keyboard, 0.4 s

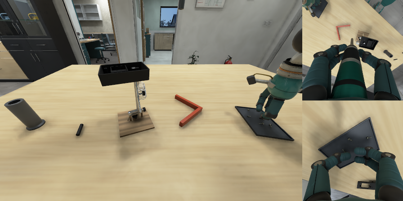R 392 243 263, 12 99 3, 61 -10 79, 6, tips 0 -12 130, 12 11 131, -12 11 131. L 56 -150 266, 0 100 0, -86 -1 -51, 23, tips 0 20 144, 12 -21 146, -12 -20 146. Base. Head 0 35. Camera 275, 0 58 82, 100 0 0

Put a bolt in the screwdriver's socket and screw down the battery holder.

R> a12 f17 w10 e1 L> x15
